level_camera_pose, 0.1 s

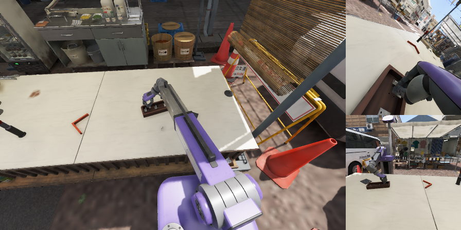R -197 834 700, -8 100 1, -95 -8 -29, 0, tips 16 43 121, 24 56 121, 6 57 122, -8 29 67, -18 31 59. Base. Head -5 54. Camera 1653, 0 81 59, 100 0 0
R451708425492600501405492471000t500500500i500500500m500500500r500500500l500500500 B500500500 E500500

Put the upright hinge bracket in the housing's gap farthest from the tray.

R451712424491600502405492470000t501505498i499497499m500498500r499500498l501500501
